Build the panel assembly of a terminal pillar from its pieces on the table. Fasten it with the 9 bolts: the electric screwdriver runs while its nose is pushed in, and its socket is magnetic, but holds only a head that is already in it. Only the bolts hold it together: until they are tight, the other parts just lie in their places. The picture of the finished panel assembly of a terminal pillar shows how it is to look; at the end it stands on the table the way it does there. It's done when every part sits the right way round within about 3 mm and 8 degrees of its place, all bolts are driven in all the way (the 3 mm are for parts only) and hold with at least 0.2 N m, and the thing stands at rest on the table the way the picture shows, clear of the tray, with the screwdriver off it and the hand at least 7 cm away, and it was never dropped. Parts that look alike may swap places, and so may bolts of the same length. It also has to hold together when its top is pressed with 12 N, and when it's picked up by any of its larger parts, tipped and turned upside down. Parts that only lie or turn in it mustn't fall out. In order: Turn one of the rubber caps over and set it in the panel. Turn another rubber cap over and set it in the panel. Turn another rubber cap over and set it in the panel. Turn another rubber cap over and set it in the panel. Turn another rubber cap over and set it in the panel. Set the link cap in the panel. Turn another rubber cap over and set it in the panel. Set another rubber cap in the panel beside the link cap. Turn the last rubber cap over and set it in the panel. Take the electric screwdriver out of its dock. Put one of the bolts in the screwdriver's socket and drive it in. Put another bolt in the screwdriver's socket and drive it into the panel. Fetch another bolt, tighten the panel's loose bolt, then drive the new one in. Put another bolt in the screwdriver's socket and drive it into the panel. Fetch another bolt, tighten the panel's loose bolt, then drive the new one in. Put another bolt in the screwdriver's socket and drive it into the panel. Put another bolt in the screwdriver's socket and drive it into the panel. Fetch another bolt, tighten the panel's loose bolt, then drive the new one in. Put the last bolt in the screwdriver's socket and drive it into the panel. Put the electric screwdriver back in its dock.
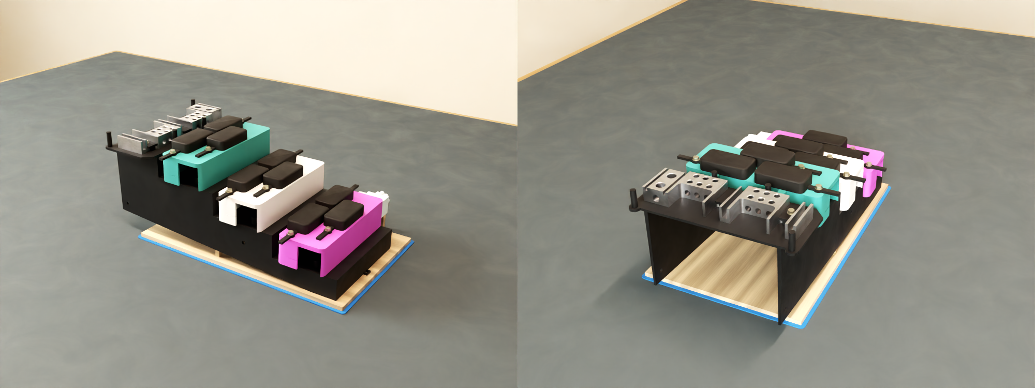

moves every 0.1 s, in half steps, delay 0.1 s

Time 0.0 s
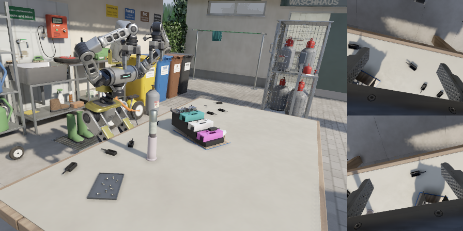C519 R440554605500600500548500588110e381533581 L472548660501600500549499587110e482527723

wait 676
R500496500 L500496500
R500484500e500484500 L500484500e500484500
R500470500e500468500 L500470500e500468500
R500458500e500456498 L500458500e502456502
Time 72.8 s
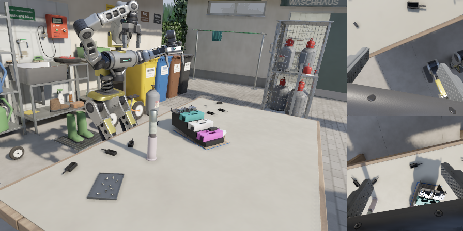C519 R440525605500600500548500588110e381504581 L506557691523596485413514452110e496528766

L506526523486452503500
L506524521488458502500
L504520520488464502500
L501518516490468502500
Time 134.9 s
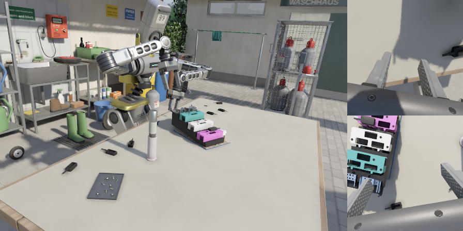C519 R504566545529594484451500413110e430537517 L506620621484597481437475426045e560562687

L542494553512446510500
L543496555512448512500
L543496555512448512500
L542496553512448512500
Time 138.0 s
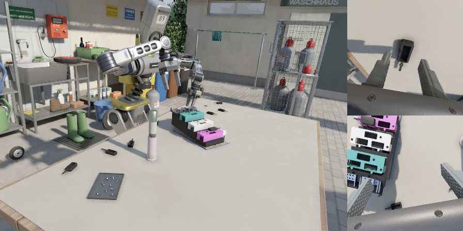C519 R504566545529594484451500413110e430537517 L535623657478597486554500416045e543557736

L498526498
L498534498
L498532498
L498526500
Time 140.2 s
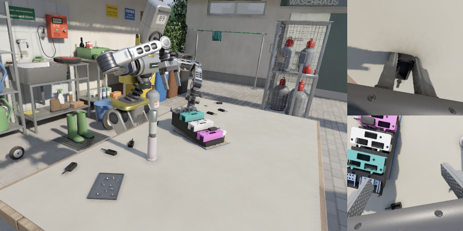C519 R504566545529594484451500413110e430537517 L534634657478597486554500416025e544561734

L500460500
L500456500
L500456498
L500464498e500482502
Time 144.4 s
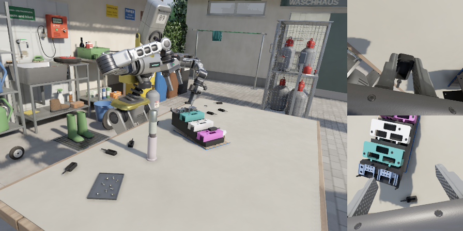C519 R508567554536593505455522413093e430539517 L535614651468591475540489409025e544555736

R534506573550492483500 L509450452455530512500
R536504573550490483492 L510448453453530511500
R535500571550490483500 L508446454453530509500
R533498569552490482491 L505444452452528507500
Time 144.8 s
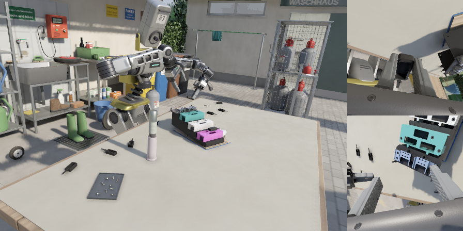C519 R516568570545580541465557426077e430544517 L537602640452576456521461410025e545556734

R533496567551492480500 L505444452450526507500
R534494565549492481492 L507444452448524505500
R534494565549490481500 L512442453448520503500
R534494563549492481492 L514440453447516501500
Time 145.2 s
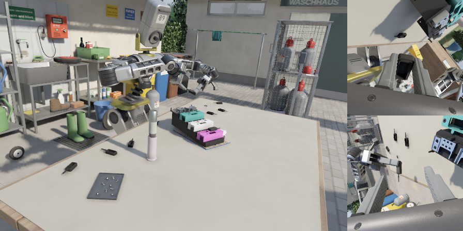C519 R523567585550552570479585452060e431552516 L539590629439553441507430429025e547559730

R534496561549492481500 L512442453445514502500
R530498555547492481494e535566512 L512444455445512500500e515522469
R527498546542494484500 L514444455445510500500
R519496539532496488500 L512442455447508500500
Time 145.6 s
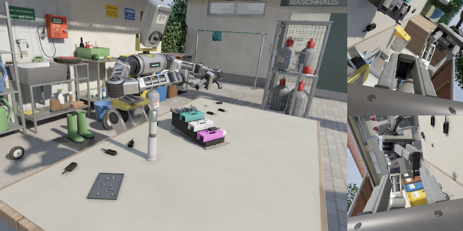C519 R530566597550516585494599485046e438564518 L542577619432526432502407462025e550563724

R513496528523498492500 L509450462453504498500
R509496517513498494500 L509462470461500499500
R503498508506500497500 L507474480473500499500
R500500502502500500503 L506484489484500499500
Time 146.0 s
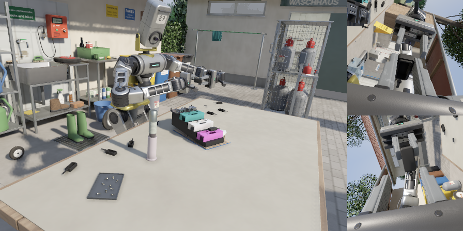C519 R533565603549500587500600500046e443575521 L544567611430504429500400495025e553570717

L503492495
R500500500500500500495 L500498498
hold
hold
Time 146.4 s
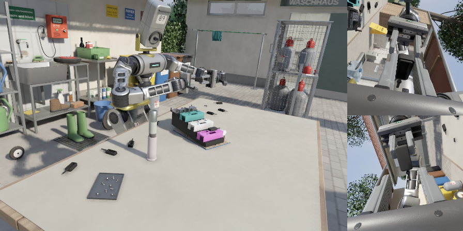C519 R533565603549499587500600501044e443576522 L544565610430501429500400500025e553571715

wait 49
R503500504
R507500515
R513500526500500498500
R521500535
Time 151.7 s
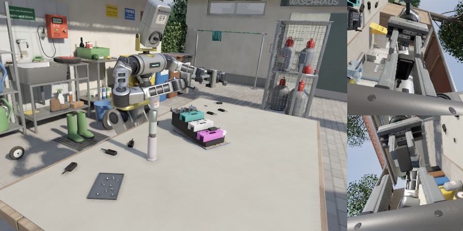C519 R534565604549500587500600501044e444576522 L544565610430501429500400499025e553571715

R523500536
R518500531502500500500
R512500522
R509500515
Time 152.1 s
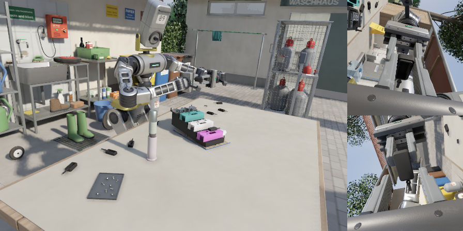C519 R538565612548499587501600501044e452576524 L544565610430501429500400499025e553571715

R506498509
R503500506
R503500504
hold
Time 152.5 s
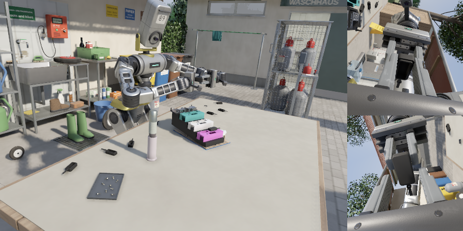C519 R539565614549498587501600501044e455576525 L544565610430501429500400499025e553571715

hold
R500500500500500498460
R500500500500500498460
R500500500500500500460
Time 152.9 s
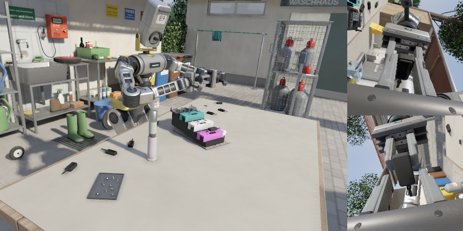C519 R540565614549498587501600501030e455576525 L544565610430501429500400499025e553571715

R500500500500500502490
R500500500500500500490
R500500500500500500490
R500498500
hold
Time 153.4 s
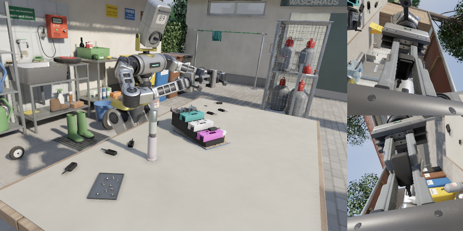C519 R540565614549498587501600501025e455577525 L544565610430500429500400499025e553571715

hold
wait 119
L500502500500500500520
hold
hold
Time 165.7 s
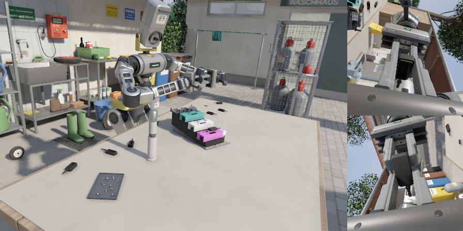C519 R540565614549499587501600501025e455576525 L544565610430500429500400500037e553571715

hold
R499502496498500500500 L503498504
R498504488496500499500 L508500509
R500510478489500498500 L515502516503500495500
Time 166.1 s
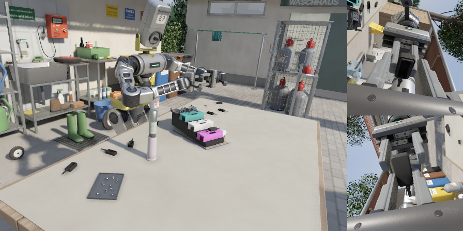C519 R539565614548499587501600500024e455576525 L545565611430500429500400500045e553571715

R505520462477500498500 L518504523506498489500
R511528447465498498500 L522506531511496480500
R516538434455496496500 L521510537517496468500
R521544425448492495500 L519514539521496460500
